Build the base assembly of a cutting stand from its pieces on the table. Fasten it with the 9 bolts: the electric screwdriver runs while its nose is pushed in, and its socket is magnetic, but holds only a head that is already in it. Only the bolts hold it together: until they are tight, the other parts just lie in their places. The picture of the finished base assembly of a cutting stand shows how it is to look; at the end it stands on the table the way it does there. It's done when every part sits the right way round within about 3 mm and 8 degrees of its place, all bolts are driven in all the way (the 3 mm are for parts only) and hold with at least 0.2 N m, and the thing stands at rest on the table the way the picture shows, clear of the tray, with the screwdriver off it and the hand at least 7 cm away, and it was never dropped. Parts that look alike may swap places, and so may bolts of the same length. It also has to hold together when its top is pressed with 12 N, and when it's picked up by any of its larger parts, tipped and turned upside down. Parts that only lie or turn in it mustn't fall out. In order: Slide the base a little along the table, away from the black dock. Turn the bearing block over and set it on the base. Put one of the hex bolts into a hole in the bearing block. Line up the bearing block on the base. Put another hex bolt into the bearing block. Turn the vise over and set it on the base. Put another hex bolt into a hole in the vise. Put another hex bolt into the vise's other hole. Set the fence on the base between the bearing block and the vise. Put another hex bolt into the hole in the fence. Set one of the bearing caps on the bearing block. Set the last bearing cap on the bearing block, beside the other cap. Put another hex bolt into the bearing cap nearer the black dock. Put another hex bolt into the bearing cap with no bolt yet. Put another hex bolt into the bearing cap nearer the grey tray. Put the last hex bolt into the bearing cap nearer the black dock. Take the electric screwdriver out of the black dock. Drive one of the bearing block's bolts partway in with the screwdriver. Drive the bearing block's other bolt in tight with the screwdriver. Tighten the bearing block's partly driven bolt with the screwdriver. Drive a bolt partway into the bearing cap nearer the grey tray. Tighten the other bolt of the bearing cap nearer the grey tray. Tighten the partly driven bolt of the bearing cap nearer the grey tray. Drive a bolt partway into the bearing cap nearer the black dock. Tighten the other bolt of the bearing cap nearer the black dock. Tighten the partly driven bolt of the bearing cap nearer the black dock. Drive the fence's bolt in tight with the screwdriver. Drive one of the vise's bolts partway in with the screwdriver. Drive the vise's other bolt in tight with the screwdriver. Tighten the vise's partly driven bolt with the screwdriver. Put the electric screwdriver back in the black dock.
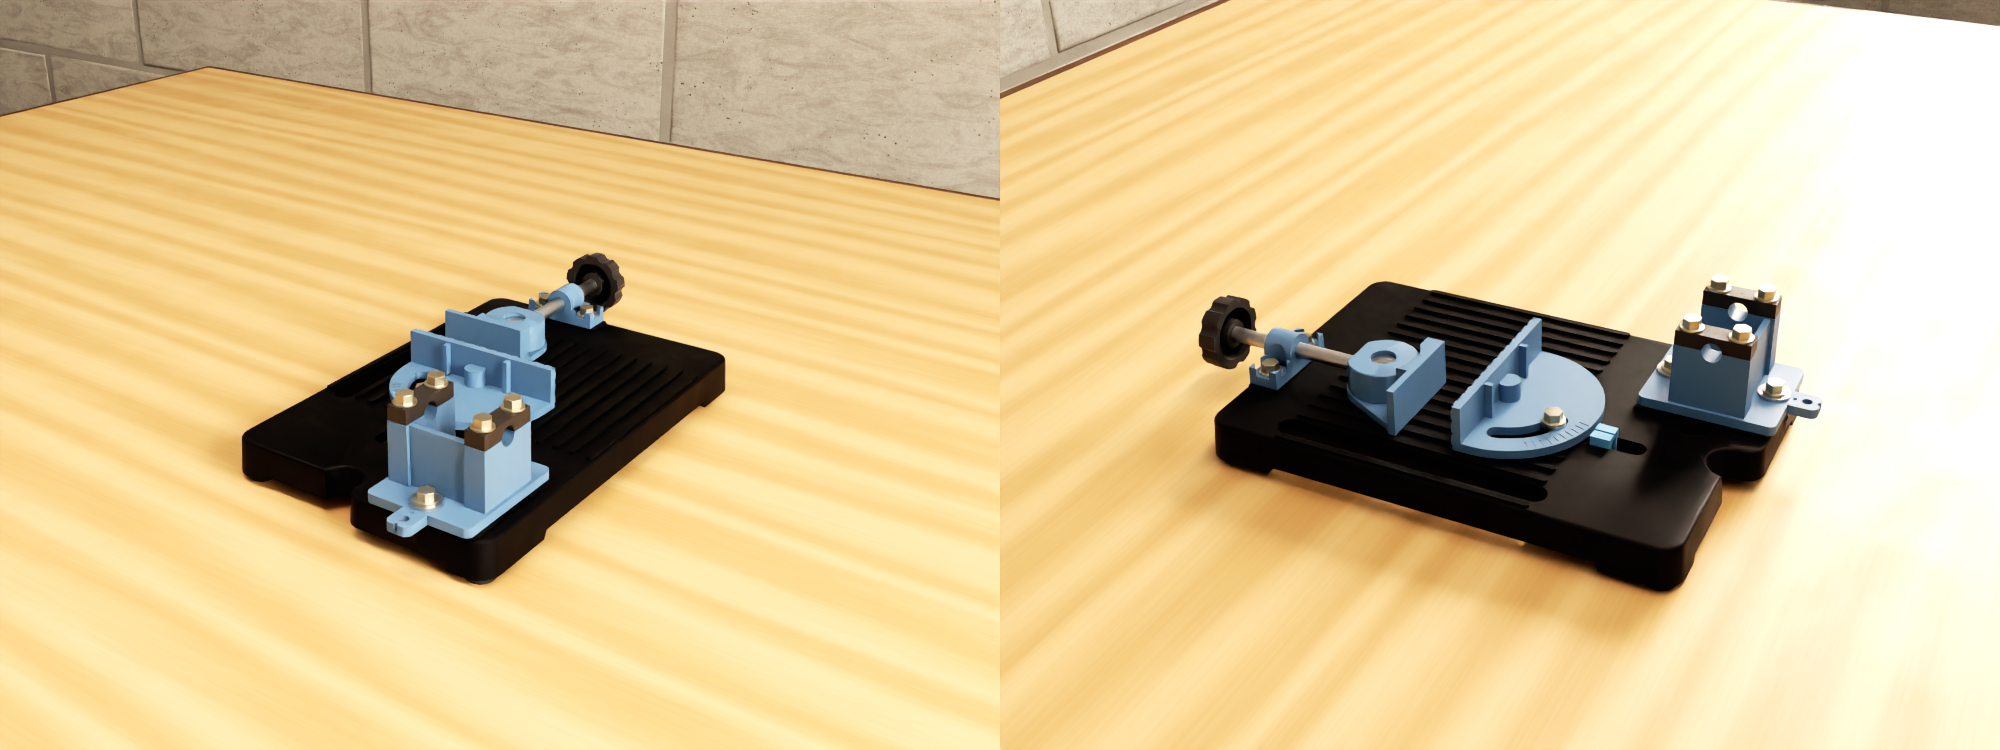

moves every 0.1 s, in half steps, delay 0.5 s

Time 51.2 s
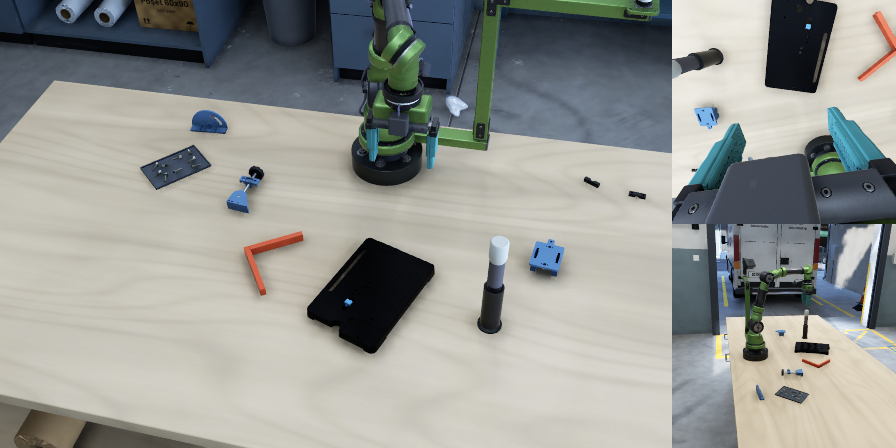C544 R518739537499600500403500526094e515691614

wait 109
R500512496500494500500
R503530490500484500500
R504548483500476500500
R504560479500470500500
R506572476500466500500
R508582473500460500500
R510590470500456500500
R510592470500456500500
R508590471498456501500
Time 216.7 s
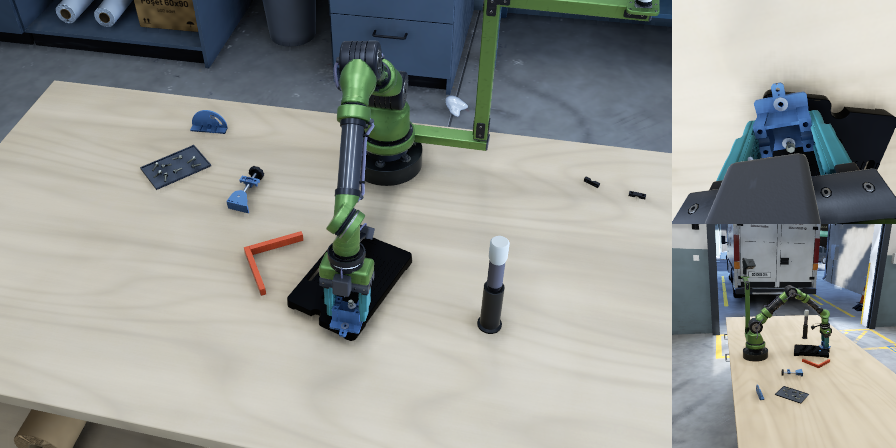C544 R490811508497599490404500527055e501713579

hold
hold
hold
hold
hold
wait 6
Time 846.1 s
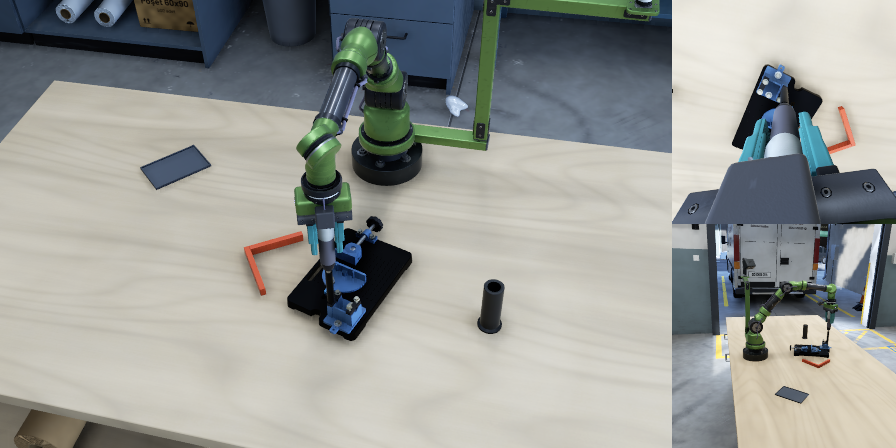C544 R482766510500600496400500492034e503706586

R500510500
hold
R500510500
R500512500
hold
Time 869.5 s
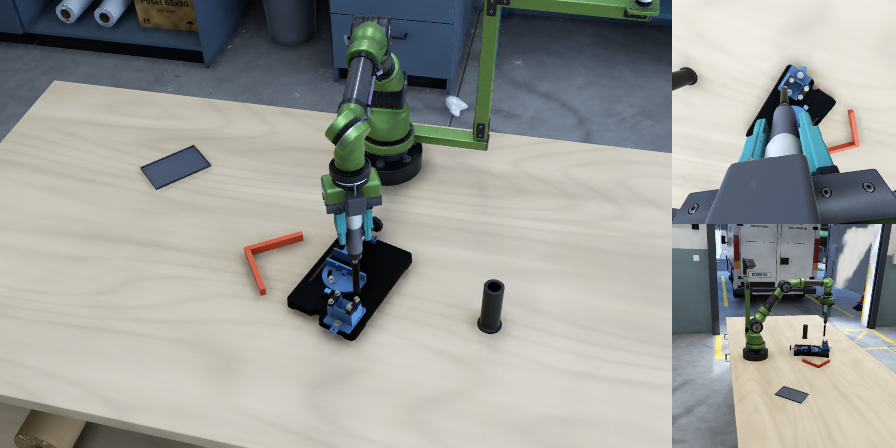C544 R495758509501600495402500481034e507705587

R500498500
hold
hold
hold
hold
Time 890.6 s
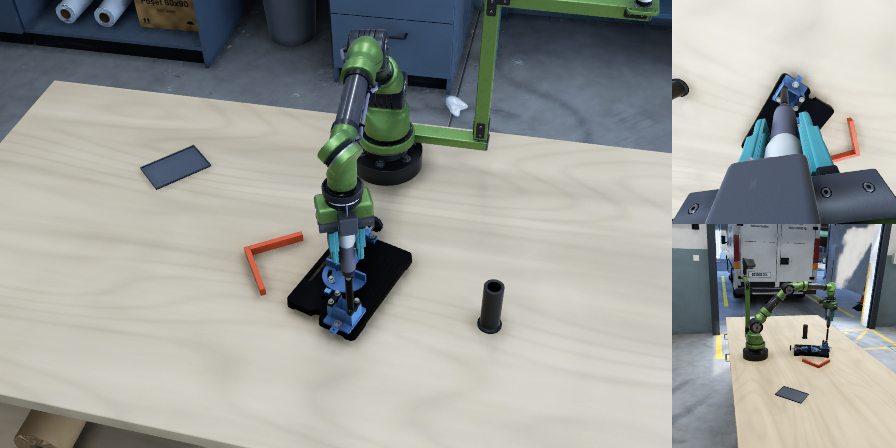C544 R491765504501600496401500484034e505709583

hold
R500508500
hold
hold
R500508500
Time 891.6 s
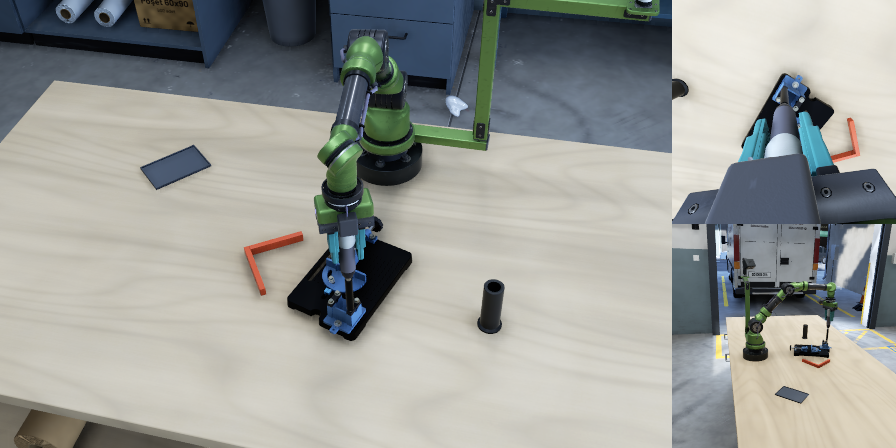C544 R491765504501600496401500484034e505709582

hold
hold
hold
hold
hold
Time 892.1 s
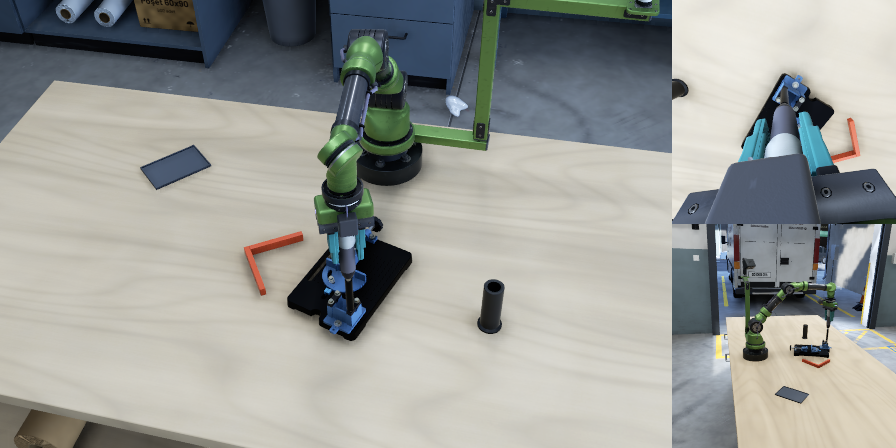C544 R491765504501600496401500484034e505709583

hold
hold
hold
hold
hold
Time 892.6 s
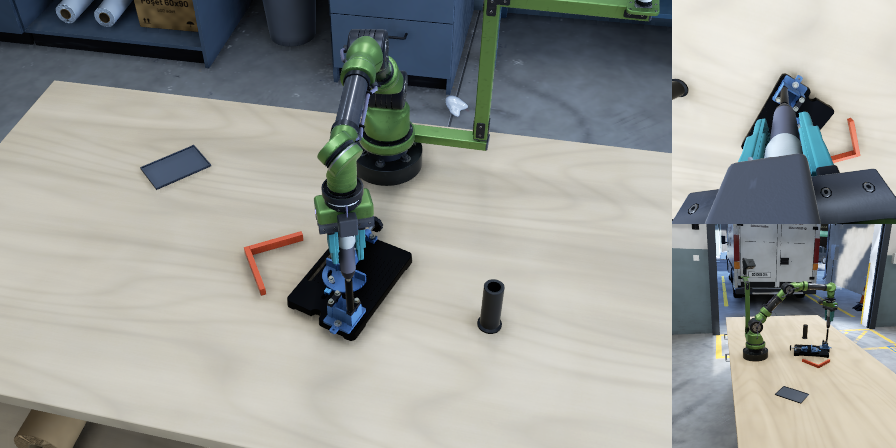C544 R491765504501600496401500484034e505709583

hold
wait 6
R500508500
R500510500
R500510500
R500510500
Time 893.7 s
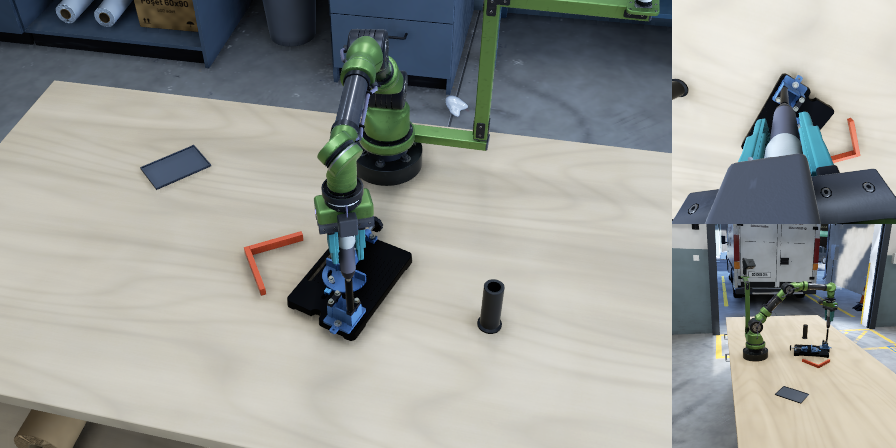C544 R491765504501600496401500484034e505709583

R500512500
hold
R500512500
hold
hold
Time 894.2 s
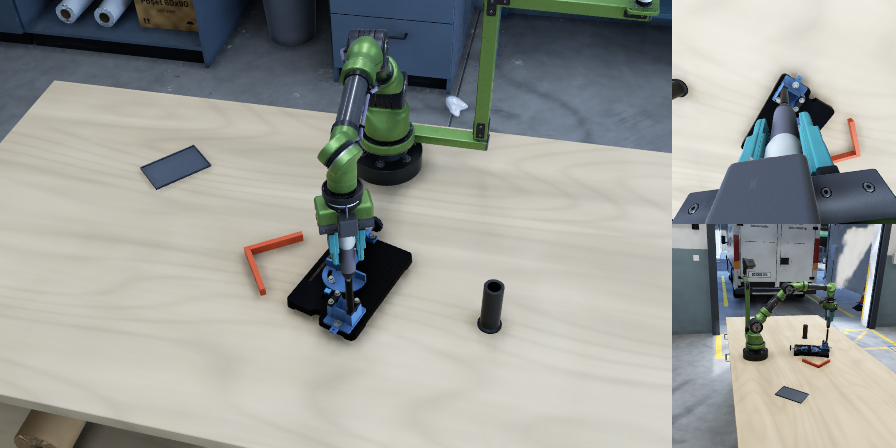C544 R491766504501600496401500484034e505709583

hold
R500512500
hold
hold
hold
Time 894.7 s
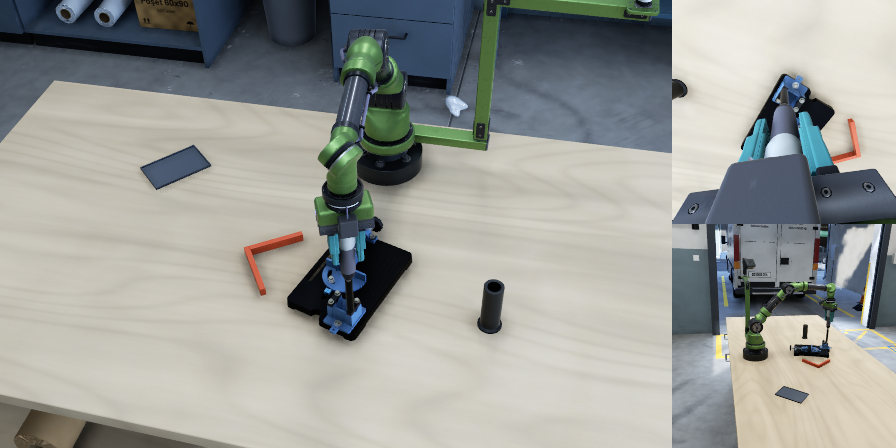C544 R491766504501600496401500484034e505709583

hold
hold
R500512500
hold
hold
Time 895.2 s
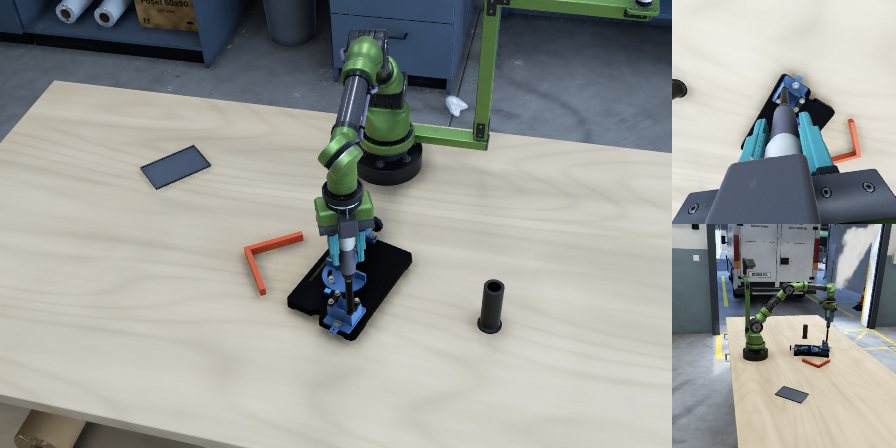C544 R491766504501600496401500484034e505709583

hold
hold
R500512500
hold
R500512500500502500500
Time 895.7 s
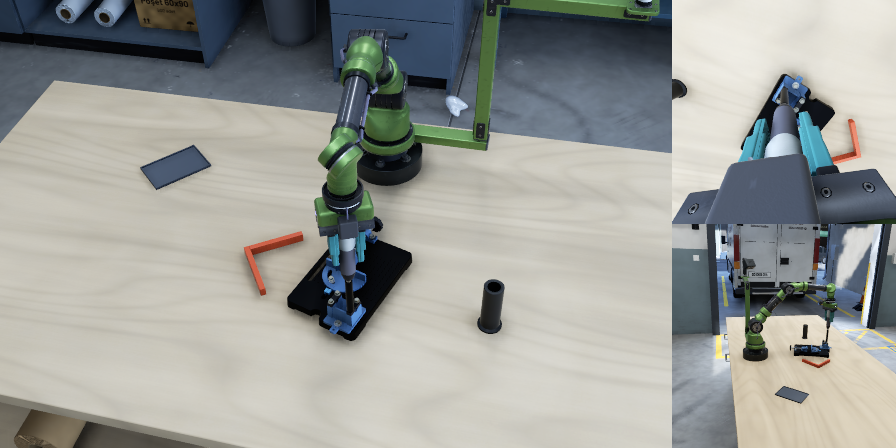C544 R491767504501600496401500484034e505709583

hold
hold
hold
hold
hold
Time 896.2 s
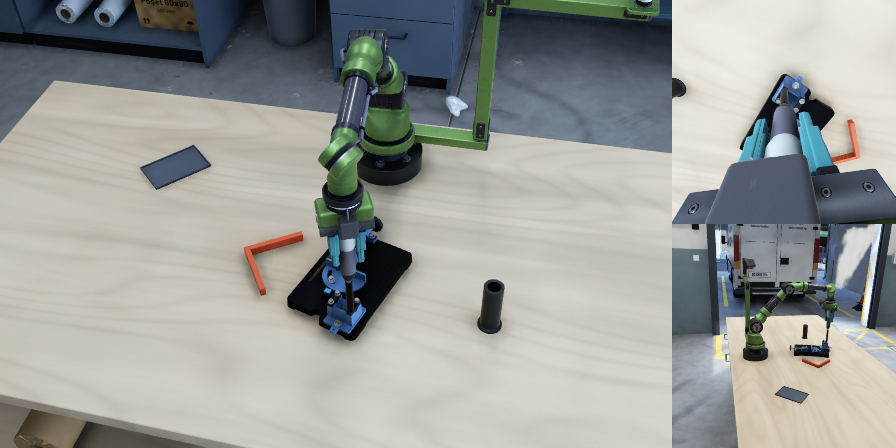C544 R491767504501600496401500483034e505709583

hold
hold
hold
hold
hold
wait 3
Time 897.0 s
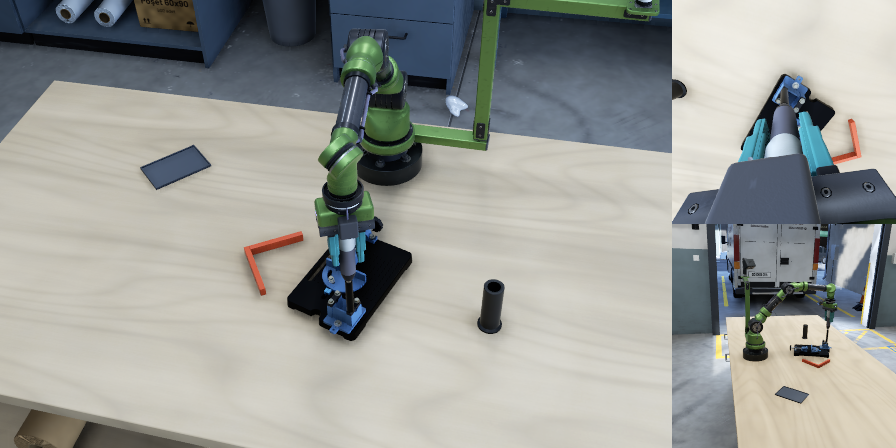C544 R492767504501600496401500484034e505709583

hold
hold
hold
hold
hold
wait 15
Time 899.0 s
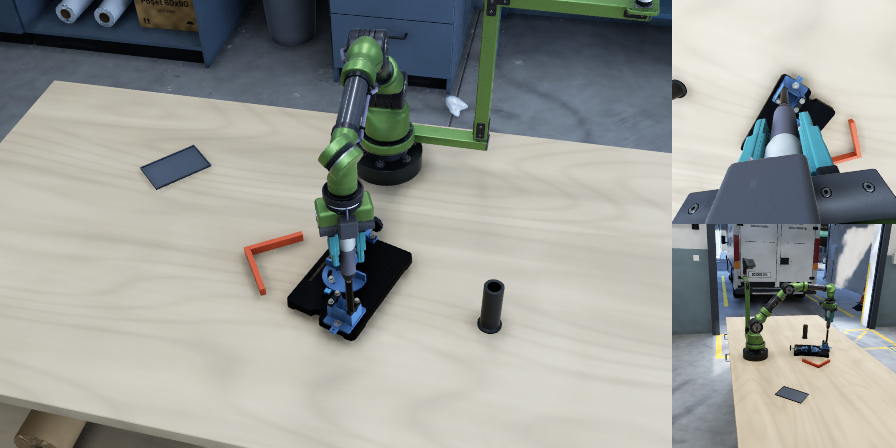C544 R492767504501600496401500484034e505709583

hold
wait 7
R500504500
R500492500
R500480500
R500470500
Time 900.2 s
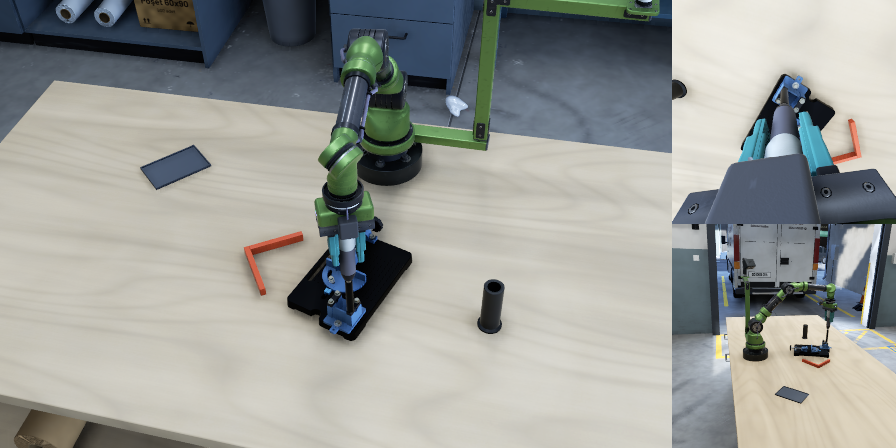C544 R492767504501600496401500484034e505709583

R502462506
R508466514500498500500
R515476520
R518498523500498500500
R515512520500498500500
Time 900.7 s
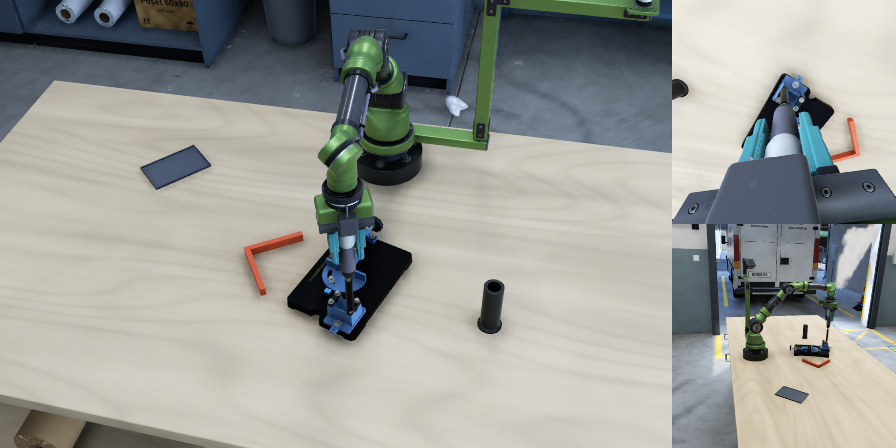C544 R491763504501600496401500484034e505709583

R506518510500498500500
R501516502
hold
hold
hold
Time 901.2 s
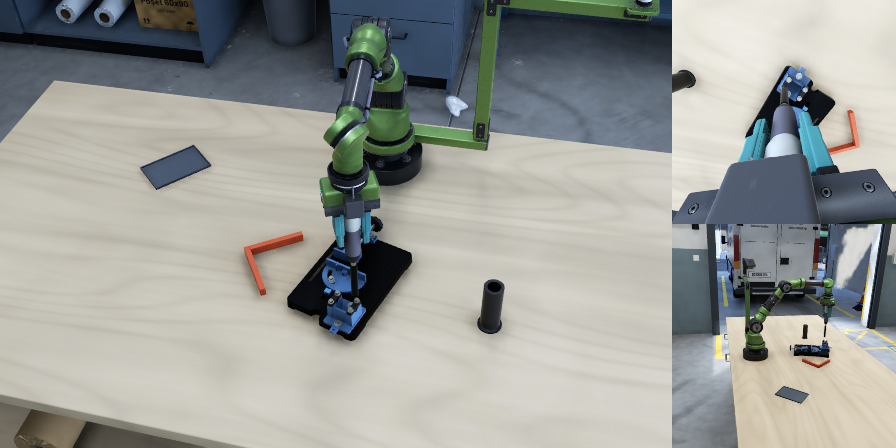C544 R495760509501600495402500482034e507704588

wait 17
R500500500
R498504501
R498506501
R500506500
R500504500
R500506500
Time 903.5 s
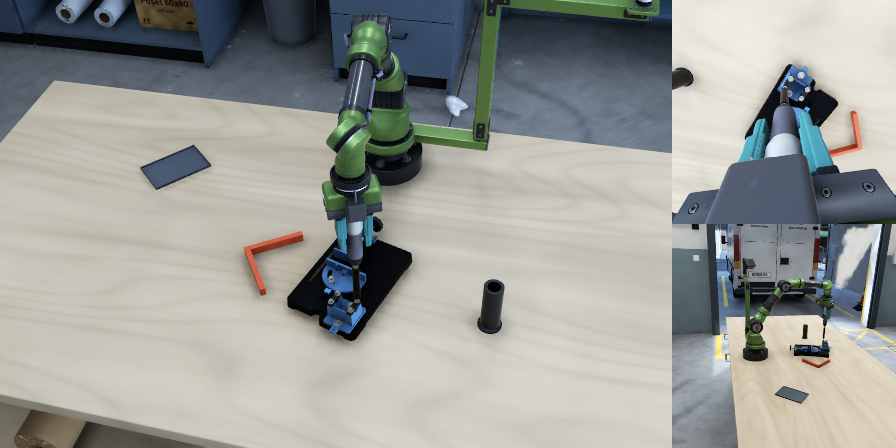C544 R495762509501600495402500482034e507704588

R500506500
R500508500
R500510500
hold
R500510500
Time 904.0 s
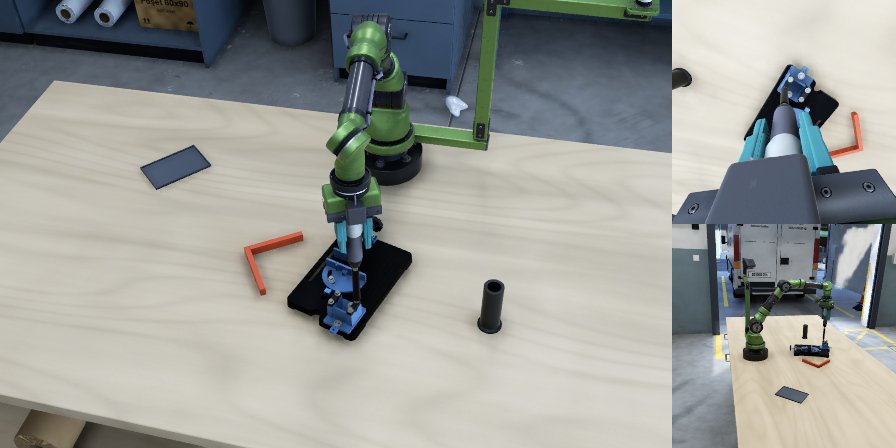C544 R495764509501600495402500482034e506704588

hold
R500510500
R500510500
R500512500
hold
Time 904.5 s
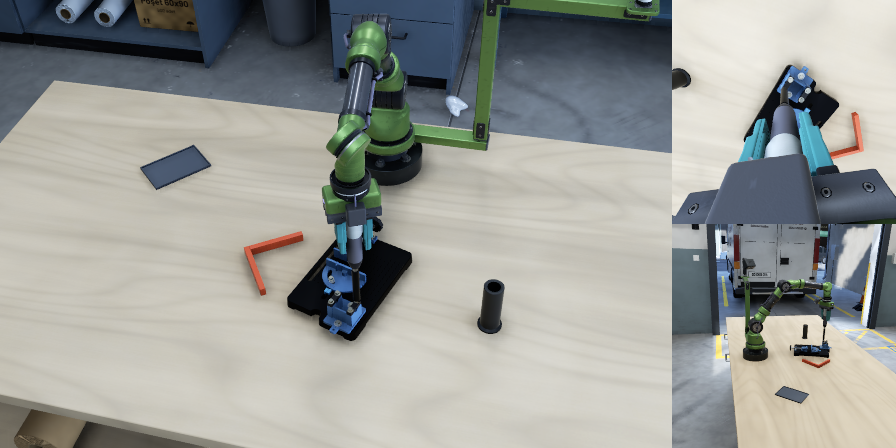C544 R495765509501600495402500482034e506704588

hold
R500510500
hold
R500510500
R500512500
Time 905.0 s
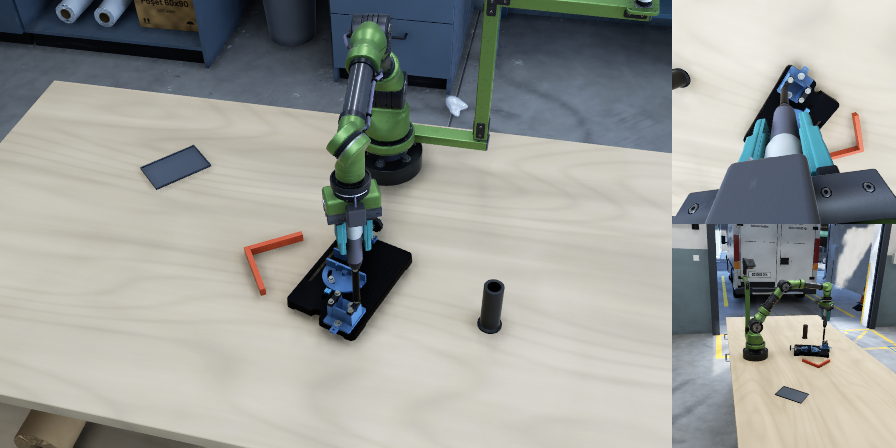C544 R495765509501600495402500482034e506704588

hold
hold
hold
R500512500
hold
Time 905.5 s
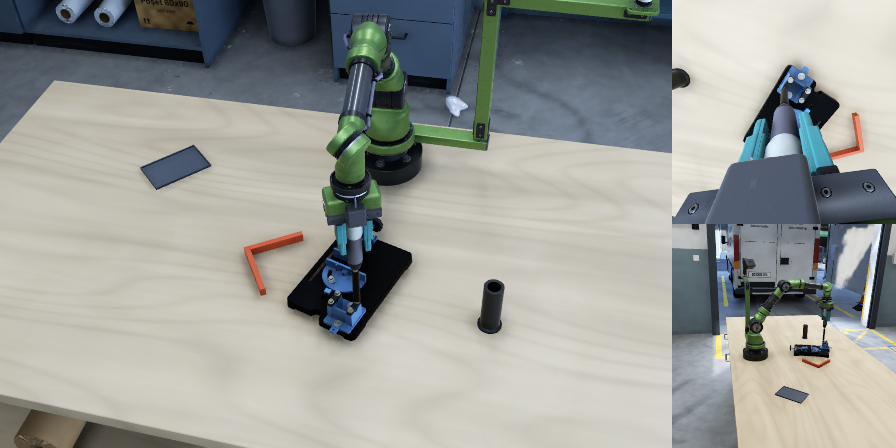C544 R495765509501600495402500482034e506704588

R500512500
R500510500
R500510500
R500510500
R500510500
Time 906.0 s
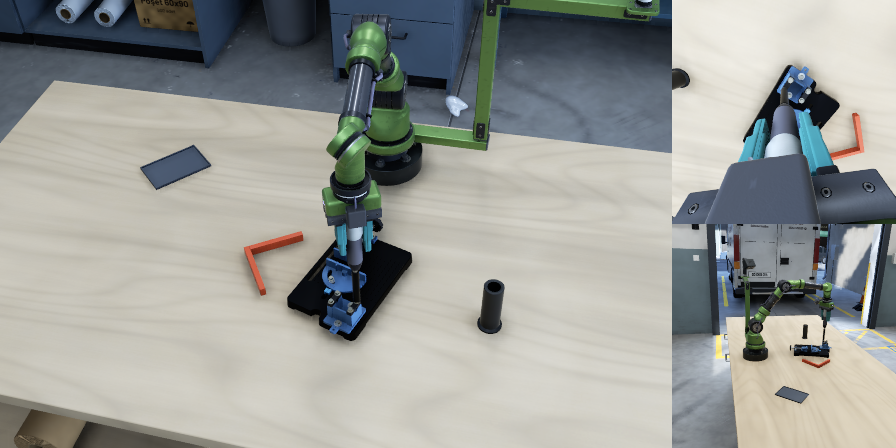C544 R495766509501600496402500482034e506704588

hold
R500512500
hold
hold
hold
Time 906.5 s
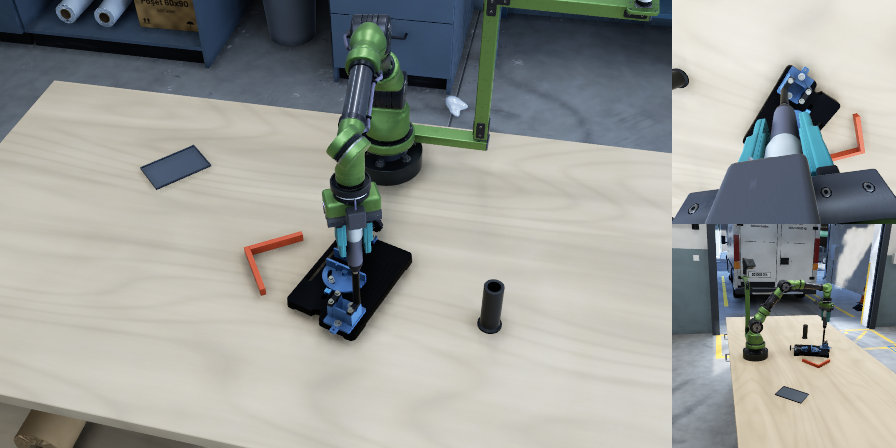C544 R495767509501600495402500481034e506704588

hold
hold
hold
hold
hold
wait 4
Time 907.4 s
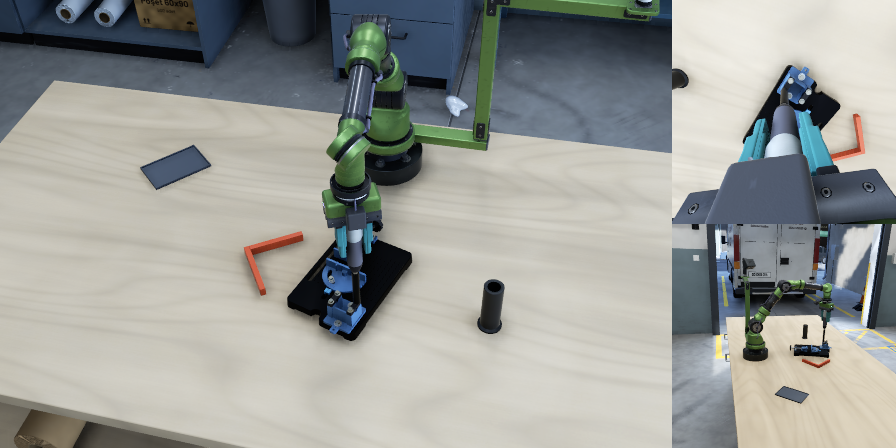C544 R495767509501600495402500482034e506704588

hold
hold
hold
hold
hold
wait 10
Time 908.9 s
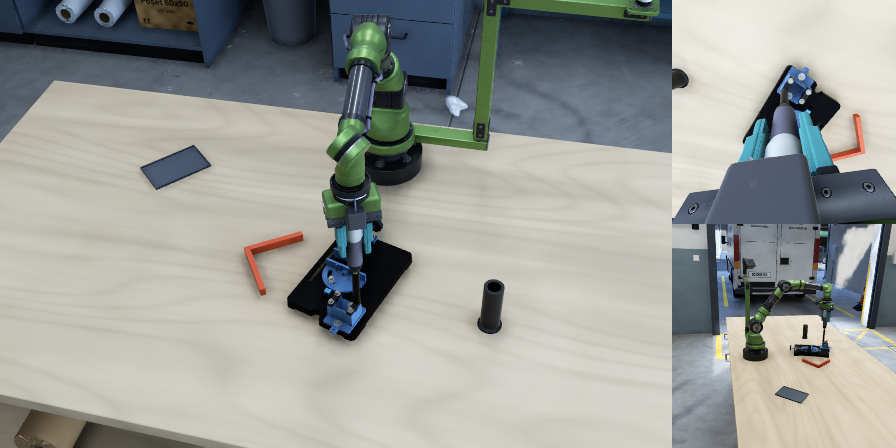C544 R495767509501600495402500482034e506704588

hold
hold
hold
hold
hold
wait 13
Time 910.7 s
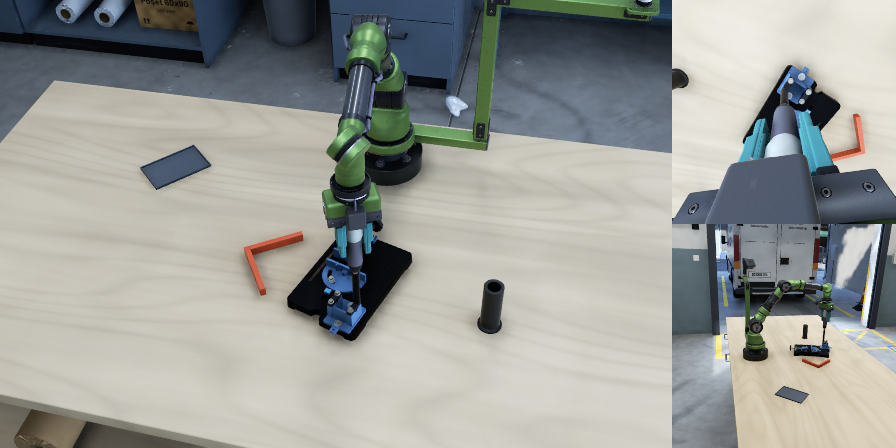C544 R495767509501600495402500482034e506704588

hold
hold
hold
hold
hold
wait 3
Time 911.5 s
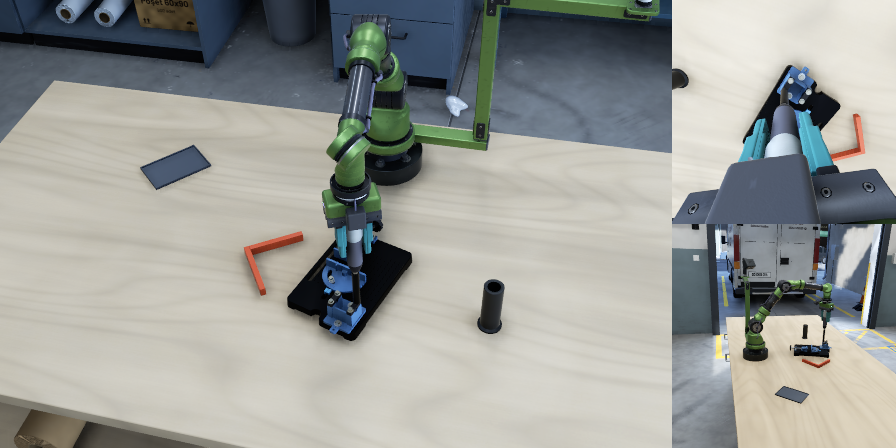C544 R495767509501600495402500482034e506704588

hold
hold
hold
hold
hold
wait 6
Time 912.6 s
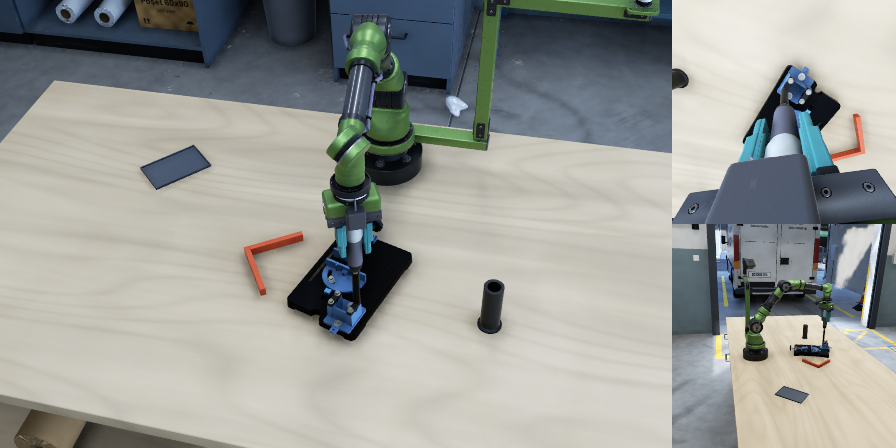C544 R495767509501600495402500482034e506704588

hold
hold
hold
hold
hold
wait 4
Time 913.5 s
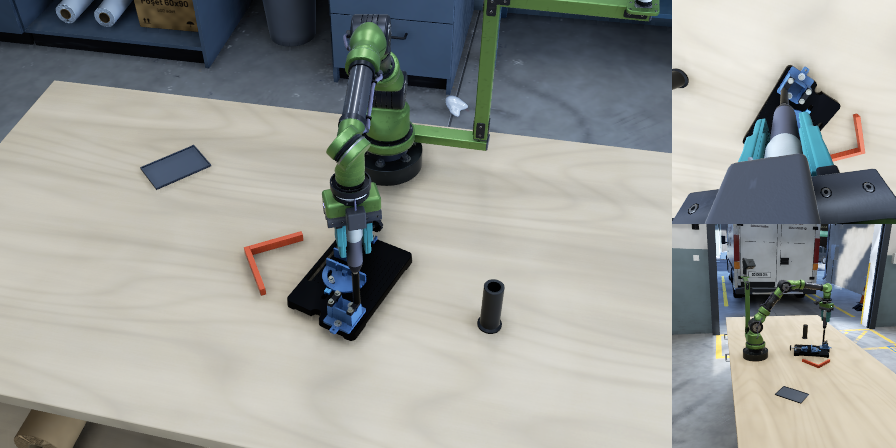C544 R495767509501600495402500482034e506704588

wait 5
R500502500
R500488500
R501478502
R500468504
R490470517500504500500
R477482535500508500500
R465490553500510500500
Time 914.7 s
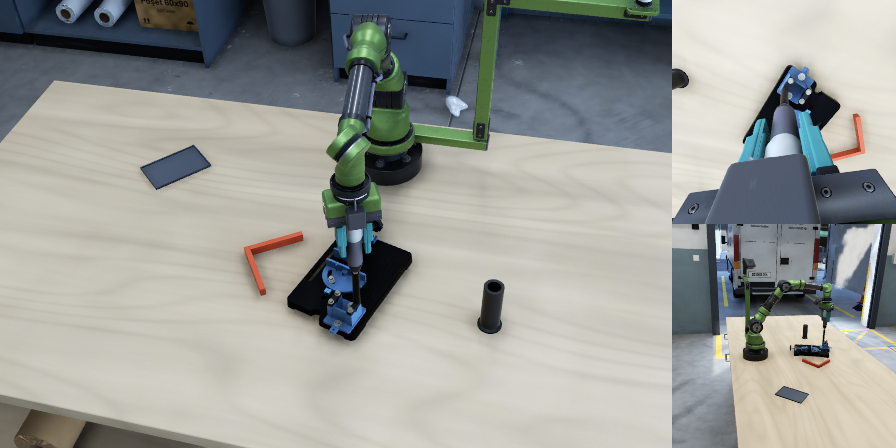C544 R495766509501600495402500482034e506704588

R458492567500514500500
R459500568500514500500
R461512559500512500500
R474522538502508499500
R489526520
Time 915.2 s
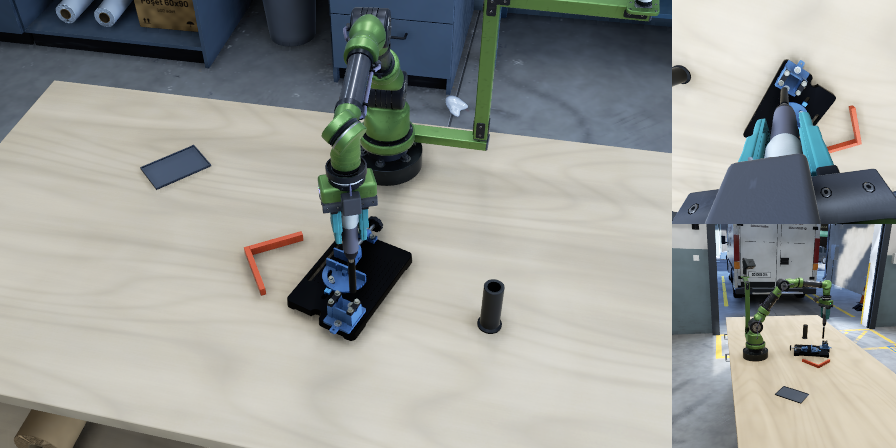C544 R492761514500600495401500485034e506700595

R497520508
hold
hold
hold
hold
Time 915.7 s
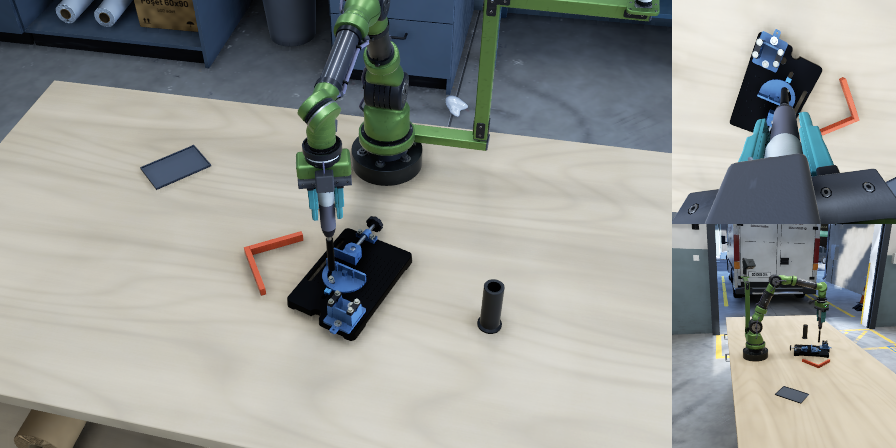C544 R483763529500600495400500495034e506695605

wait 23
R499502503500502500500
R499508507
R497514510500502500500
R499518507
R500518504
R501516502
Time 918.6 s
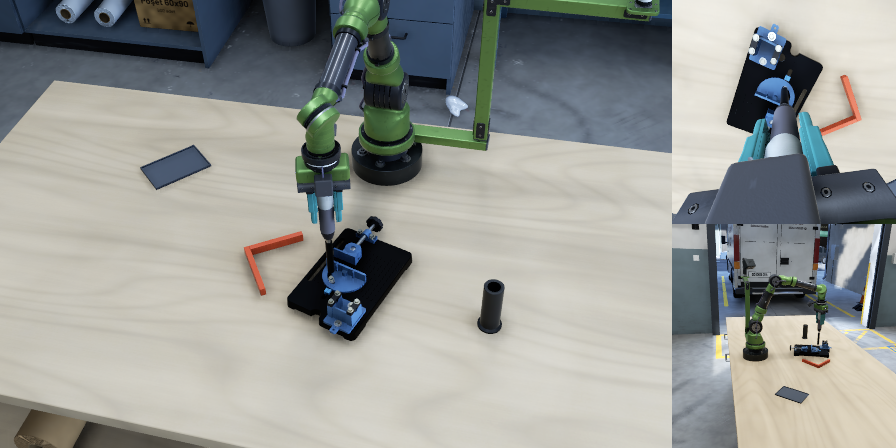C544 R482766530500600495400500496034e506695605

R500510500
hold
hold
hold
hold
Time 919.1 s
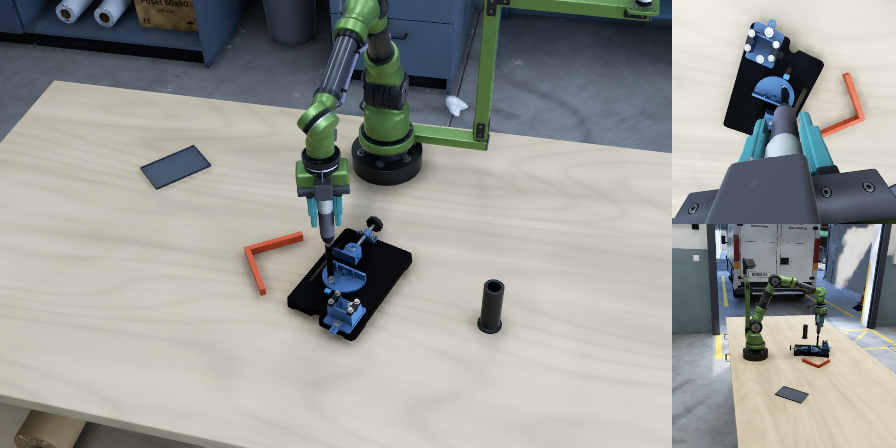C544 R482770531500600495400500497034e506695605

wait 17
R500502500
R500506500
R500506500
R500504500
R501502502
hold
R501498502
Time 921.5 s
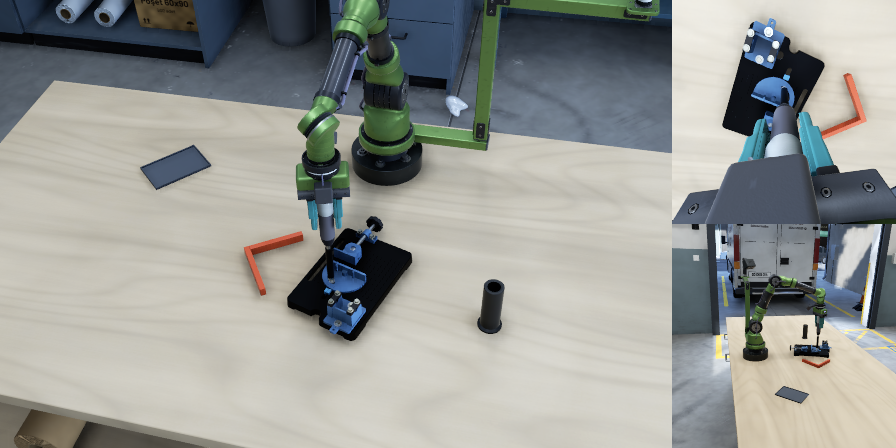C544 R482772531500600495400500497034e506695605

R501498504
hold
hold
hold
hold
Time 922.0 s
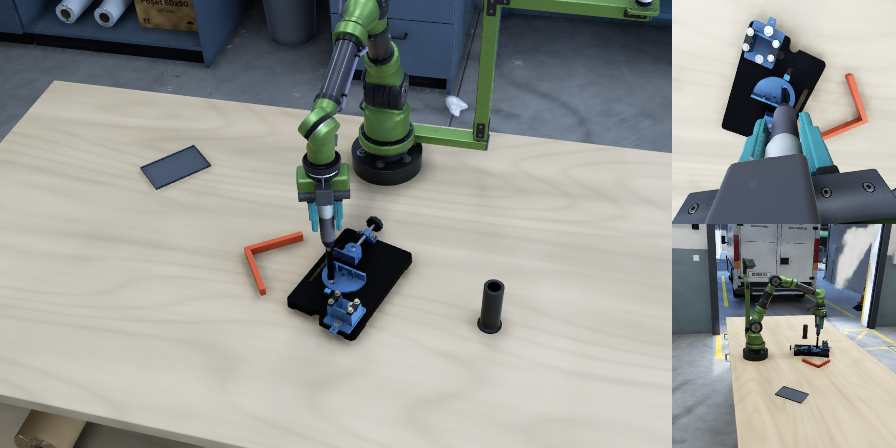C544 R482773532500600495400500497034e506695605

R500498500
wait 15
R500500500
R500504500
R500506500
R500504500
R500506500
R500508500
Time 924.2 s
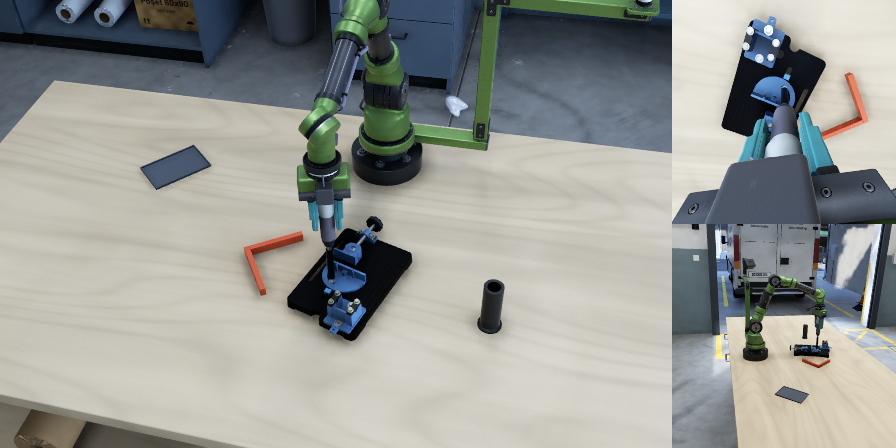C544 R482773532500600495400500497034e506695605

hold
hold
R500508500
hold
R500506500
R500506500
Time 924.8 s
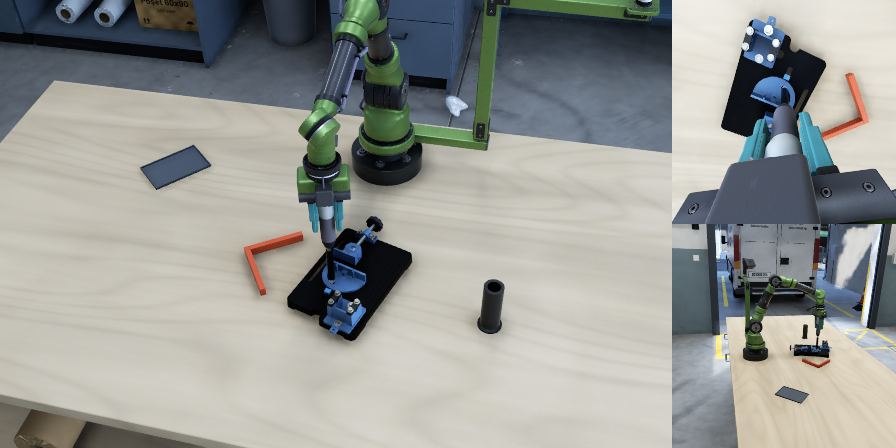C544 R482774532500600496400500497034e506695605

hold
hold
R501508502
hold
hold
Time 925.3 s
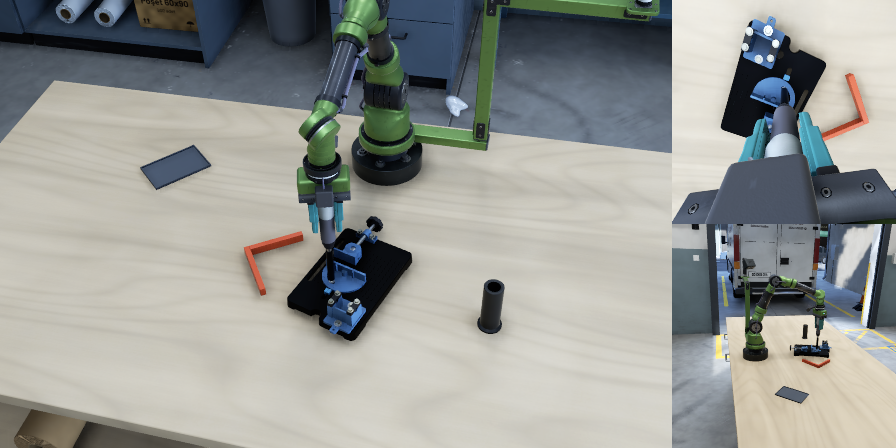C544 R482774532500600495400500497034e506695605

hold
hold
R500508500
hold
hold
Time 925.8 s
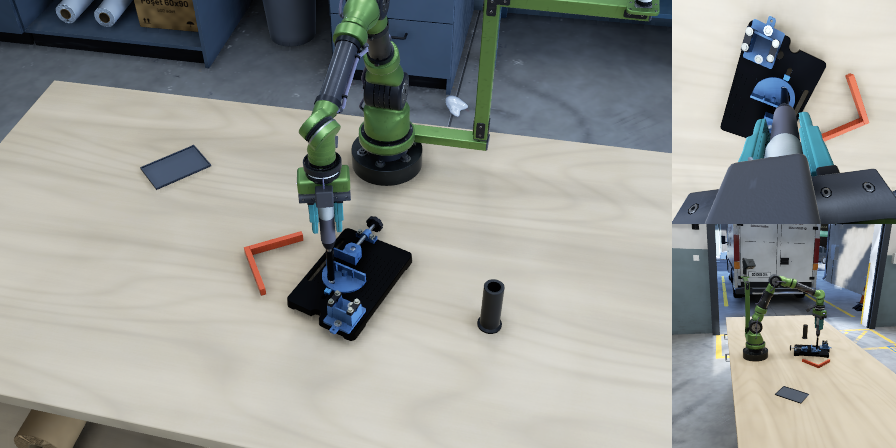C544 R482774532500600495400500497034e506695605

hold
hold
hold
hold
hold
